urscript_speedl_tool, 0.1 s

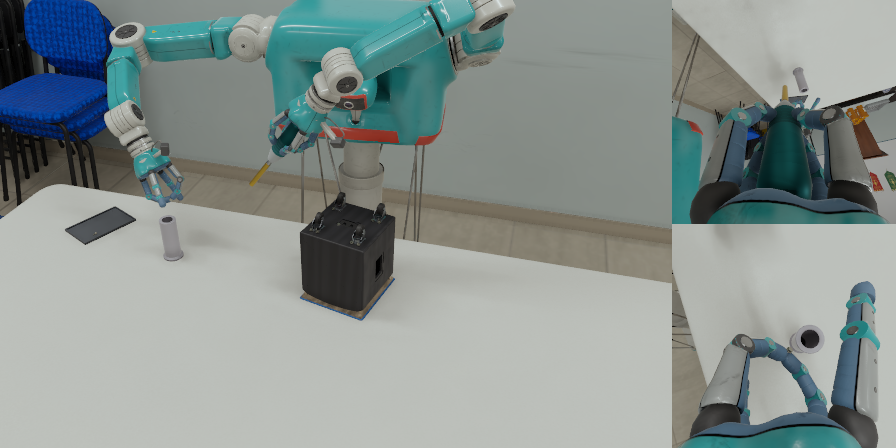R -392 800 1331, 47 81 -36, -88 42 -20, 0, tips 0 -5 111, 85 0 117, 0 6 111, -76 0 122. L -115 617 1251, -57 80 19, 4 26 -96, 26, tips 0 20 122, 20 0 122, 0 -20 122, -21 0 122. Base. Camera 1693, -1 55 84, 100 1 0

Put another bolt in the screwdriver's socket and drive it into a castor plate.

speedl(in_tool([0.027, -0.082, 0.063, 0.13, 0.22, -1.36]), a=5) # right
rq_move(255) # right
set_thumb([0.000, 0.000, 0.000]) # right
set_index([0.000, 0.000, 0.000]) # right
set_middle([0.000, 0.000, 0.000]) # right
set_ring([0.000, 0.000, 0.000]) # right
speedl(in_tool([-0.030, -0.020, 0.087, 0.13, -0.25, 0.14]), a=5) # left
rq_move(232) # left
set_thumb([0.000, 0.000, 0.000]) # left
set_index([0.000, 0.000, 0.000]) # left
set_middle([0.000, 0.000, 0.000]) # left
set_ring([0.000, 0.000, 0.000]) # left
set_base([0.000, 0.000, 0.00])
